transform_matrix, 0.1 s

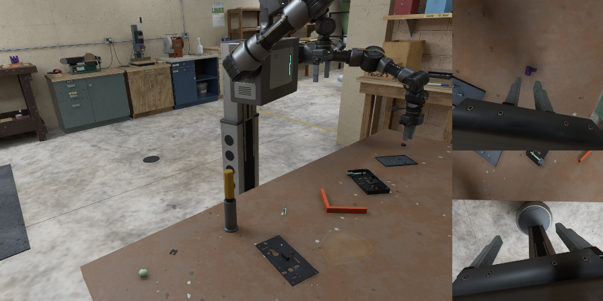R 316 27 382, 0 0 -100, 0 -100 0, 110. L 650 369 52, -1 0 -100, 48 88 0, 26. Base. Camera 839 -1295 624, -59 71 -39, 78 62 -5
right matrix: 1.000 -0.003 0.002 0.316 -0.003 -1.000 -0.002 0.027 0.002 0.002 -1.000 0.382; gripper: 0.110
left matrix: -0.879 0.478 -0.008 0.650 0.478 0.879 -0.001 0.369 0.006 -0.005 -1.000 0.052; gripper: 0.026
base: 0.000 0.000 0.000

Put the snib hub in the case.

right matrix: 1.000 -0.003 0.003 0.316 -0.003 -1.000 -0.002 0.027 0.003 0.002 -1.000 0.382
left matrix: -0.879 0.478 -0.005 0.650 0.478 0.879 0.000 0.370 0.004 -0.002 -1.000 0.043; gripper: 0.023
